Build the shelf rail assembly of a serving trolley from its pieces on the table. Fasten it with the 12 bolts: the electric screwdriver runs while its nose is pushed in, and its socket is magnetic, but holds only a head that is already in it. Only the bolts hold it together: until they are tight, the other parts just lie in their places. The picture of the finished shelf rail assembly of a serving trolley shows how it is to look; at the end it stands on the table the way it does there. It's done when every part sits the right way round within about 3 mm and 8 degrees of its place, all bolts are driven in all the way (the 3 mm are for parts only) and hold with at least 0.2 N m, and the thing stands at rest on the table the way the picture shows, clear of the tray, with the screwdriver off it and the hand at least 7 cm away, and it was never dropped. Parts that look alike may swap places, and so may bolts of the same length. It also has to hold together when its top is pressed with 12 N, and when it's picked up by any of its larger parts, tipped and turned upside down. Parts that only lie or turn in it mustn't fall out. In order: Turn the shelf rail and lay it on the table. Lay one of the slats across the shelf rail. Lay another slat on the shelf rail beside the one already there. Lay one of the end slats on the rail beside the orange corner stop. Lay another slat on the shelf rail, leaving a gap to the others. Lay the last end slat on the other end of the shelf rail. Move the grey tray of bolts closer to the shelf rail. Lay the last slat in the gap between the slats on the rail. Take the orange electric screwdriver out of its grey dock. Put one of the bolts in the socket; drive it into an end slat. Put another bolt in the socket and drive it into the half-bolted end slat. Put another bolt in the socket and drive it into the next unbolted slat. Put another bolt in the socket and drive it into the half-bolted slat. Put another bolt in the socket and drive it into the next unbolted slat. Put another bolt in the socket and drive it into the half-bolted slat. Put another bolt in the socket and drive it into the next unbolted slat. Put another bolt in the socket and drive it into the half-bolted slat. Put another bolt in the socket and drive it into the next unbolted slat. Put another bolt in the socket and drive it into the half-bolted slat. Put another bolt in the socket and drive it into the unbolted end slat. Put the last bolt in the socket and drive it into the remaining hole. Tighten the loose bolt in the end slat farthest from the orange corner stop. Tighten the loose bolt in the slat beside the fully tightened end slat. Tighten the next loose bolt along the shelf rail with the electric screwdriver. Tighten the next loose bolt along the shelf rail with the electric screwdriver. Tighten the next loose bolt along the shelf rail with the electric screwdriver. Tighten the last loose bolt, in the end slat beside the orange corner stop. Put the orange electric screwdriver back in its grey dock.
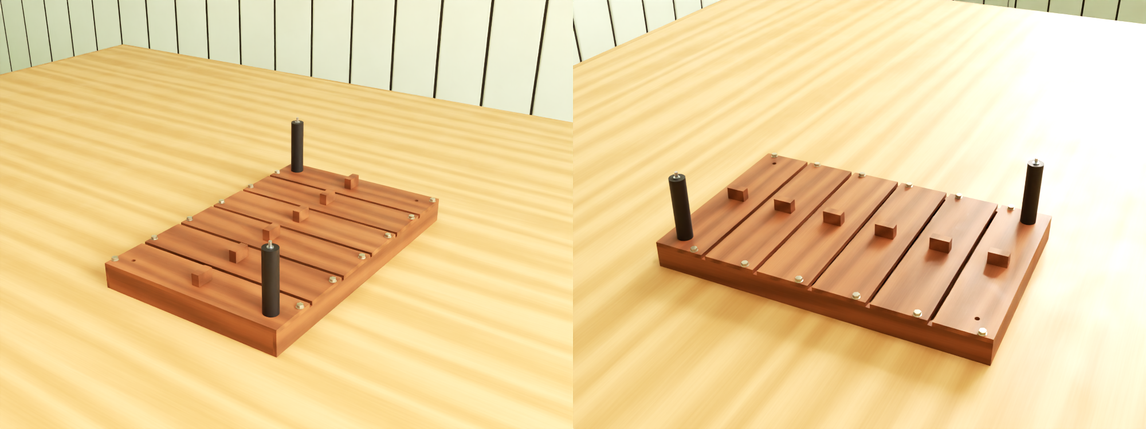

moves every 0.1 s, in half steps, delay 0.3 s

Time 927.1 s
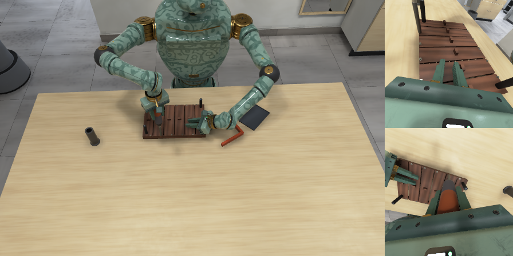C555 R460754444499600498414498448034e403707490 L491788463416545529533500595020e586734490

hold
R501508498
hold
hold
hold
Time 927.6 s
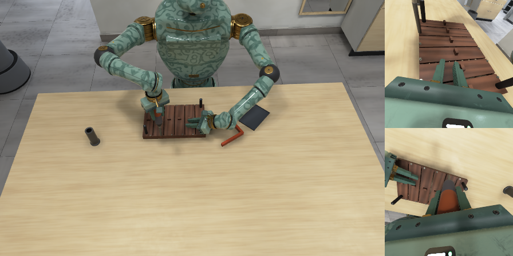C555 R460754444499600498414498448034e403707490 L491788463416545529533500595020e586734490

R500508500
hold
R499510497
hold
hold
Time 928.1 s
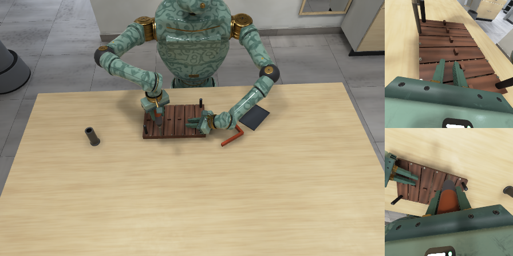C555 R460754444499600498414498448034e403707490 L491788463416545529533500595020e586734490

R501510498
hold
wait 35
R498508499
R498506499
R498502499 L501510503
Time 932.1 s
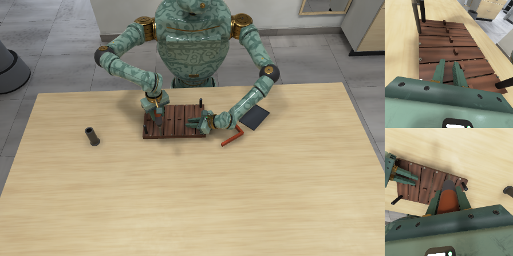C555 R460754444499600498414498448034e404708490 L491788463416545529533500595020e586734490

R501500498 L501508503
R499498497
R498494499 L500508500
R497492501
R500486500
